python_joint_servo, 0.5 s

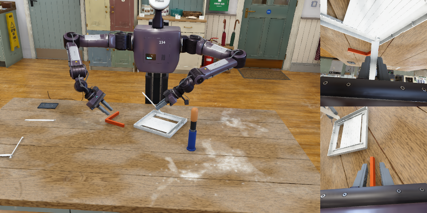R joints 102 76 -124 103 -43 38 -116, 432 -245 108, 0 72 -69, 86 -35 -36, 26. L joints 78 61 -100 124 -34 8 61, 381 29 126, 3 -75 -67, 100 5 -2, 14. Torso joints 686. Base. Camera 1958 81 862, -91 -2 -42, -4 100 4
right.servo_j([1.780, 1.330, -2.170, 1.805, -0.751, 0.671, -2.022])
right.gripper.move(0.026)
left.servo_j([1.369, 1.071, -1.745, 2.165, -0.586, 0.142, 1.072])
left.gripper.move(0.014)
torso.move(0.686)
base.move(0.000, 0.000, 0.000)

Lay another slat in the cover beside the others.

right.servo_j([1.890, 1.155, -2.173, 1.732, -1.172, 0.189, -2.058])
left.servo_j([1.565, 0.811, -1.860, 2.249, -1.095, -0.188, 1.053])
left.gripper.move(0.000)
torso.move(0.689)
